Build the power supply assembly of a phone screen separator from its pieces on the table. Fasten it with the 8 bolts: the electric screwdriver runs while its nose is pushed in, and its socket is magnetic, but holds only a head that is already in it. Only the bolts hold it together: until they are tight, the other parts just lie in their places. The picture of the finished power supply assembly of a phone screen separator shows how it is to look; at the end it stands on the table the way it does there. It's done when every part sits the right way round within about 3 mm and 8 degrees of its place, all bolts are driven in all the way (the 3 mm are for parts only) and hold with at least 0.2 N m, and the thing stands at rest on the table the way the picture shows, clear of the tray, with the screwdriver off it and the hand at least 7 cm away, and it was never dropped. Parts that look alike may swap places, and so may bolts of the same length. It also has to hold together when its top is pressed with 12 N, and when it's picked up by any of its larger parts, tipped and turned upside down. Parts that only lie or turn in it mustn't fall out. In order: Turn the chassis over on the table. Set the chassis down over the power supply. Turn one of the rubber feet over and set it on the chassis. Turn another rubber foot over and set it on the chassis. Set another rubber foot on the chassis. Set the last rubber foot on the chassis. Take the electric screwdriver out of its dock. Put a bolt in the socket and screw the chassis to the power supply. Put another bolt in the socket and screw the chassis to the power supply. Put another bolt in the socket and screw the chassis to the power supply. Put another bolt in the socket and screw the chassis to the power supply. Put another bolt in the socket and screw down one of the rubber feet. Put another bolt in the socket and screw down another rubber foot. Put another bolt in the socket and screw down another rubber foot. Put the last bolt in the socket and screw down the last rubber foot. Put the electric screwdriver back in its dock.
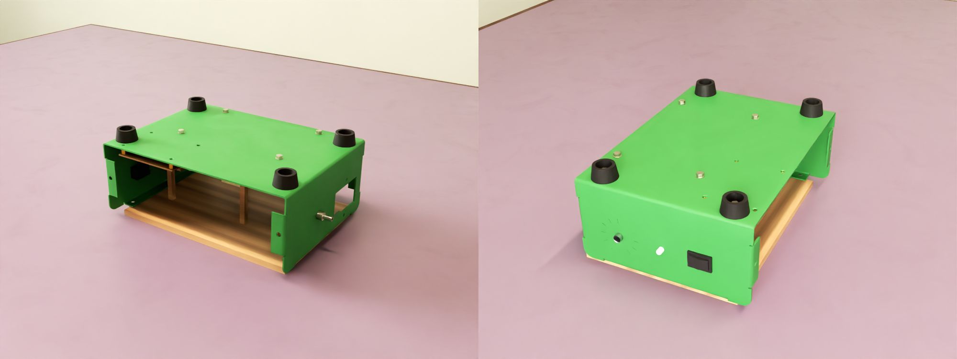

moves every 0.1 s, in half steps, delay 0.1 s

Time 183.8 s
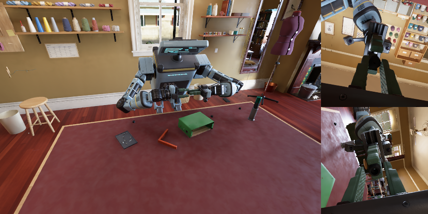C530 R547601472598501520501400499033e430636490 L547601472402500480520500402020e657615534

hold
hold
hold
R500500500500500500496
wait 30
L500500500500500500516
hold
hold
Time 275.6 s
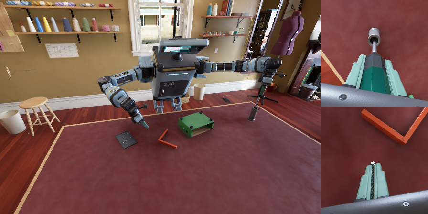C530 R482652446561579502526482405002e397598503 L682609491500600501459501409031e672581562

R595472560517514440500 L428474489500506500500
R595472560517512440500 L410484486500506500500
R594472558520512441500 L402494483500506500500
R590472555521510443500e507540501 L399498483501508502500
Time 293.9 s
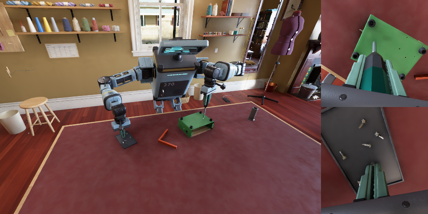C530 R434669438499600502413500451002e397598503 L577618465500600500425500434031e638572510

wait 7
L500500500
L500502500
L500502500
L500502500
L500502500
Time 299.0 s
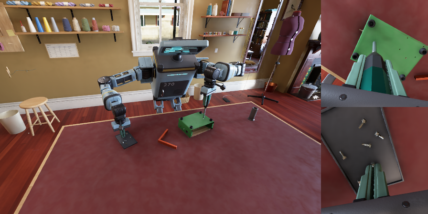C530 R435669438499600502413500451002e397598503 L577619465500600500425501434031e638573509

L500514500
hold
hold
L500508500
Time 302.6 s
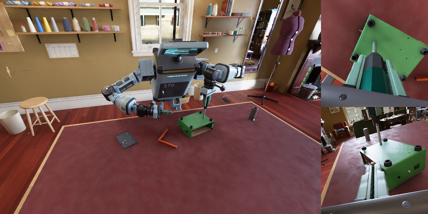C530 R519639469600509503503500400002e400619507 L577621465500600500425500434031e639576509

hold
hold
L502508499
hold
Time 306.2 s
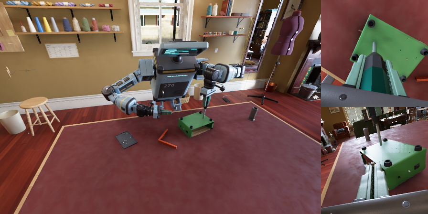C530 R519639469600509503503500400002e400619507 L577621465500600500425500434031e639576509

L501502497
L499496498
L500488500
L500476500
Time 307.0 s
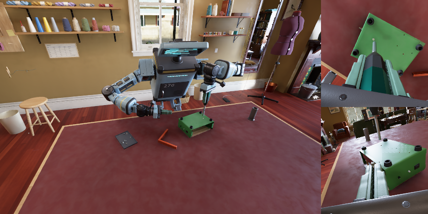C530 R519639469600509503503500400002e400619507 L574613465500600500425501434031e637573508

L422474504
L404478505e428476469
L395482505
L393484504
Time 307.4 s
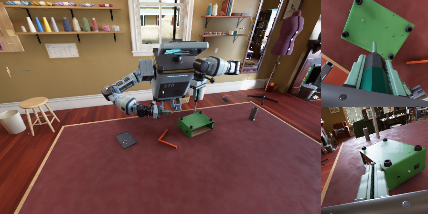C530 R519639469600509503503500400002e400619507 L556608466501600501425501434031e624568503

L395484505
L396484507
L404482507
L416482505
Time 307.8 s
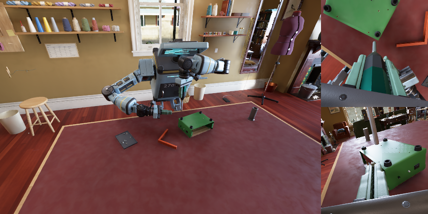C530 R519639469600509503503500400002e400619507 L533605467501600501425501434031e604565497

L436488503
L458492503
L479494503
L492496502e495492503
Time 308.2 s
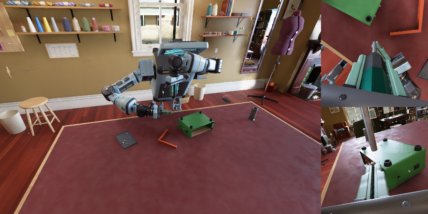C530 R519639469600509503503500400002e400619507 L520602467501600500425501433031e590563496

hold
hold
hold
hold
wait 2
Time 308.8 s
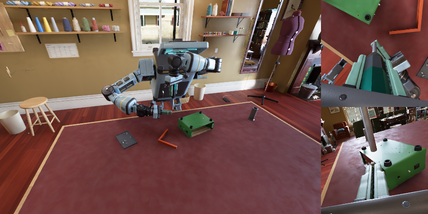C530 R519639469600509503503500400002e400619507 L520602468501600500425501434031e590562497

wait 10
L498502501
L496506505
L494512506500496500500
L492516507500490500500
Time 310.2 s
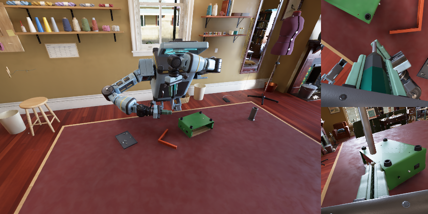C530 R519639469600509503503500400002e400619507 L519604468501600500426501433031e590563496

L494516506500474500500
R500498500 L496512505500452500500
L498508501500436500500
L500502500500426500500
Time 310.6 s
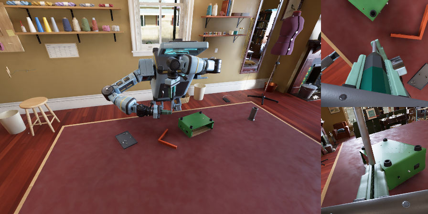C530 R519639469600509503503500400002e400618507 L518607469501600500452501412031e589563496

L500500500499418503500
R500500500500500500497 L500500500499414503500e501482506
L498502501500414500500
L498500501500414500500
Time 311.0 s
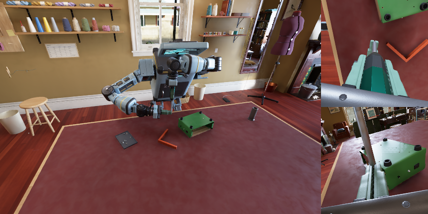C530 R519639469600509503503500400002e399619507 L518608469500600501514501401031e590560498

R500498500499500498507 L498500501500414500500
R503498501 L500502500500416500500
L500502500500428500500
L500500500498448501500
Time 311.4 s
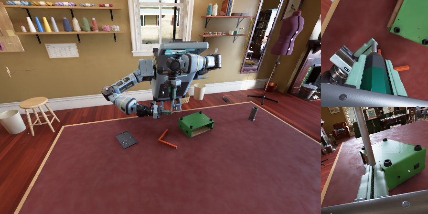C530 R519639469600509502503500400002e400619507 L518608469501600500564500423031e589557499

R500498500 L498500501499468503500
hold
hold
hold
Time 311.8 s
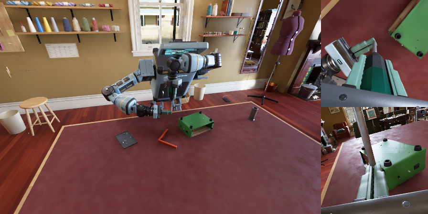C530 R519639469600509503503500400002e399619507 L518607469500600500578500438031e589556499

R500498500500500500507
hold
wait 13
R503500501500500500514
R503500501500500500507
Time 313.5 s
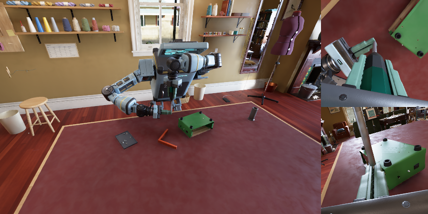C530 R519639469600509503503500400002e399619507 L518607469500600500578500437031e589556499

hold
hold
R498500501500500500497
L500496500
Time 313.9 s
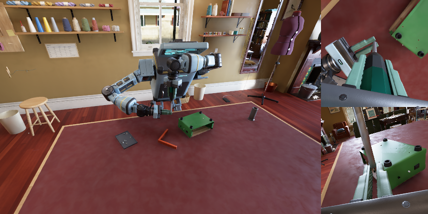C530 R520639469600509503503500400009e400619507 L518608469499600500578501437031e590556499

R496502500 L500494500
R488502500 L502488499
R475504496504500503500 L504484498499504498500
R455508488515502510500 L511482499500514496500
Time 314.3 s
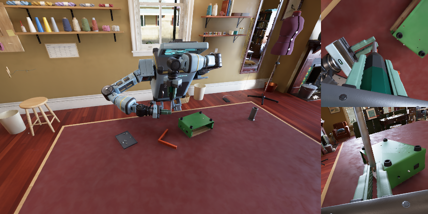C530 R517639469599510503503501400003e398617508 L518606469499600500577501437031e590556499

R440510478527504520506 L516486500501528497500
R433514466538508532500 L522494499500544500500e520500498
R428520455550512541500 L529502498500556500500
R428524453554518544500 L532506496500560500500
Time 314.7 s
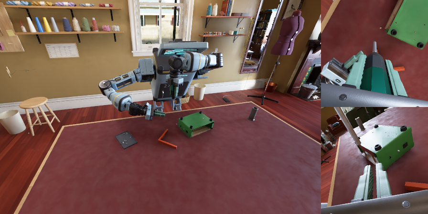C530 R505641463596527502496523403008e395608510 L522605469500600500559500419031e592556499

R429526454553524546500 L534508495500562500500
R428524453554530548500 L535508497500566500500
R425524450553536551500 L536510499500570500500
R424528448551542552500 L536510499502572499500
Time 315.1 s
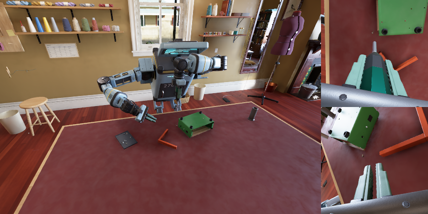C530 R486648452579561502459555427008e394600508 L530607468500600500507500400031e601561498

R424528446550546553500 L538510498502572499500
R423528447543552554500 L537510496500572500500e535516501
R421526448538556552500 L538510495500572500500
R419524449532560553500 L534512495500568500500
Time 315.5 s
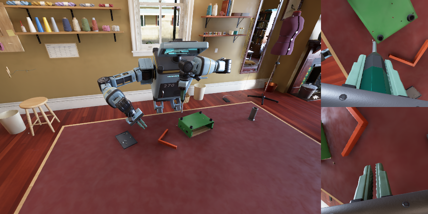C530 R469654440550587502418548470008e397599502 L539610467500600501453501412031e609565498

R417526450527562554500e526492460 L529516495500556500500
R422526449519562551500 L521518497500540500500
R428526453512558546500 L513520499500528500500
R442526461507546537500 L504516500500514500500
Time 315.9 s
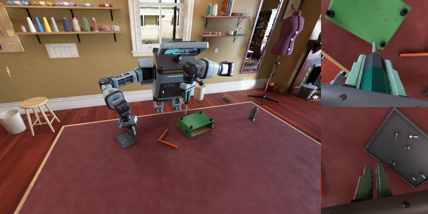C530 R453658430519598501403519513008e402598496 L543614467500600500428501430031e613569498

R456524470504534528500 L500512500500504500500
R474520482501522518500 L498506501
R490516494500510509500
R498510501
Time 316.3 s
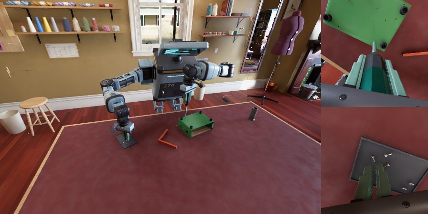C530 R444663424501600501407500536008e406599490 L544616467500600500425501434031e613571498

R500504500
hold
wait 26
R500502500
R500506500 L499500503
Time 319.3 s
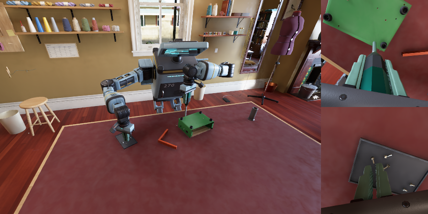C530 R444664424501600501407500536008e407599490 L544616467500600500425501433031e613571498

R502510499 L497500506
R500512500 L496502509
R499516498 L495502507
R499516498 L497502504
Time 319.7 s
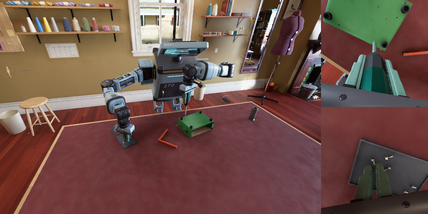C530 R444666424501600501407500536008e407600490 L543617468500600500425501433031e613571498

R500512500 L498502501
R501508502 L500502500
R501506502 L500502500
R500504500 L500502500
